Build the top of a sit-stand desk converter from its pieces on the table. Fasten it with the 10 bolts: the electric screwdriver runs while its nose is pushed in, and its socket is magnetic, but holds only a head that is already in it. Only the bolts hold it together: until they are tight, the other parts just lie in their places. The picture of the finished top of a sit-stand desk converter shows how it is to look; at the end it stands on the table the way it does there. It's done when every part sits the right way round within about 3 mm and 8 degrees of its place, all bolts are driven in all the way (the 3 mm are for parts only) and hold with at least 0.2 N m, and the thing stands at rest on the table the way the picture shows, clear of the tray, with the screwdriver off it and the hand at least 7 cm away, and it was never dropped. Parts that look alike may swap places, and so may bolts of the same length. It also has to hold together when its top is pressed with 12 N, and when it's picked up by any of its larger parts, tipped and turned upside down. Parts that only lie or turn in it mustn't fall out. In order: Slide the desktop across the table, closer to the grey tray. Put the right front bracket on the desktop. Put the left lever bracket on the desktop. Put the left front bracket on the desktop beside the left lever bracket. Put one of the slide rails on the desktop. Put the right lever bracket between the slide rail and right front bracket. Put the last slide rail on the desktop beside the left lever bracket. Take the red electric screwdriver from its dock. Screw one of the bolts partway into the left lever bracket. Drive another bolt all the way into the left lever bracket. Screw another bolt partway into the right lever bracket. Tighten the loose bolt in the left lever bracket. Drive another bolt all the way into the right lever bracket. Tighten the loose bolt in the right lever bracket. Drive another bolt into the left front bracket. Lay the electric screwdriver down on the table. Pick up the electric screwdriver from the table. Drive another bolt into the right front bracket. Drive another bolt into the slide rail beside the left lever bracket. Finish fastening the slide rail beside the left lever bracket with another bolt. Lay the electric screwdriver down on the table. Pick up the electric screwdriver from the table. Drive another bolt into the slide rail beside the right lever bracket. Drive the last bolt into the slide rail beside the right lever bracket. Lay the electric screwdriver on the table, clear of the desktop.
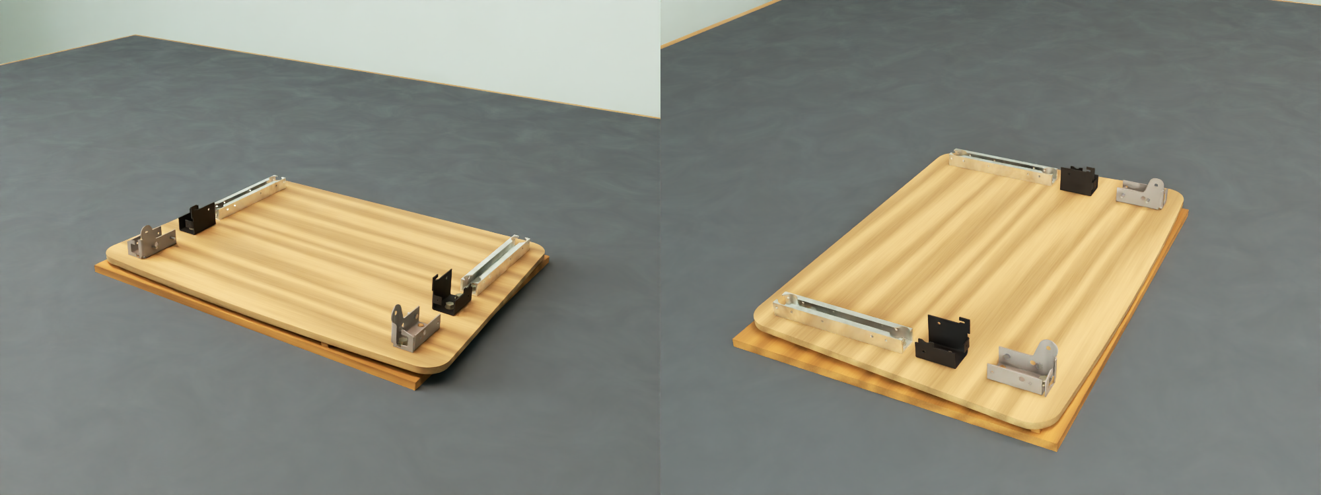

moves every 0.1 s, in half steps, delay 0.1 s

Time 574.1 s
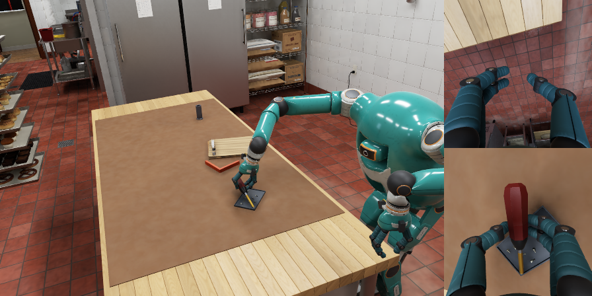C527 R505717581467593516588525541024t500479645i512521646m488521646e555647639 L611695449500600500600500507029t500524645i512478646m488477646e684626437

hold
hold
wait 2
R511498503500508500500
R528498506500524500500
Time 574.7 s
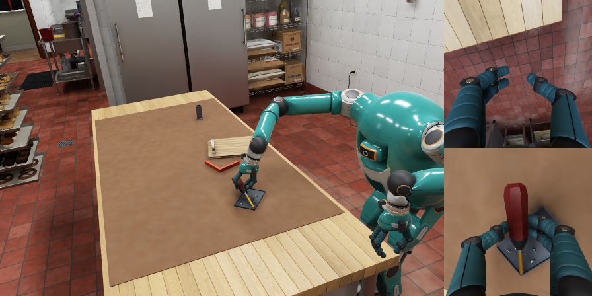C527 R505717582467593516588525540024t500479645i512521646m488521646e555647639 L611695449500600500600500507029t500524645i512478646m488477646e684626437

R538498507501534501500
R541498504501536501500
R541498501500536500500
R542498500500534500500
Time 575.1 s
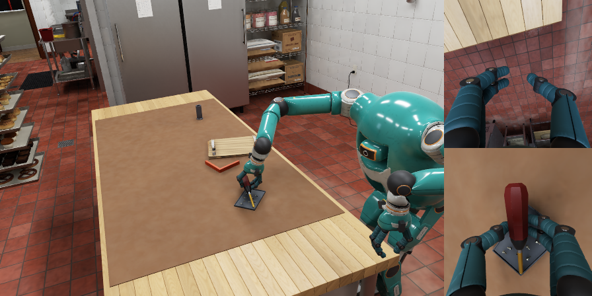C527 R513717583471593524595525518024t500479645i512521646m488521646e555648638 L611695449500600500600500507029t500524645i512478646m488477646e684626437

R531498500500526500500
R513500504i500482493
R501500510501506490500
R497500514500508477500
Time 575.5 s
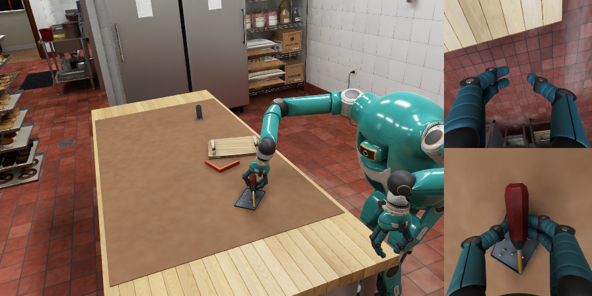C527 R519717584475593528597525504024t500479645i512521646m488521646e555648637 L611695449500600500600500507029t500524645i512478646m488477646e684626437

R496498516500510469500
R496498516500510466500
R499498510498506476500
R500498506
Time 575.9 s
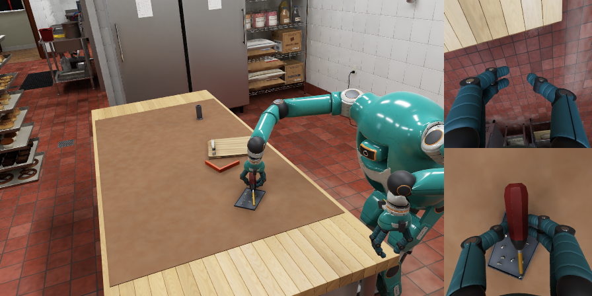C527 R518717587499596528600503497024t500479645i512521646m488521646e555649635 L611695449500600500600500507029t500524645i512478646m488477646e684626437

hold
hold
hold
hold
hold
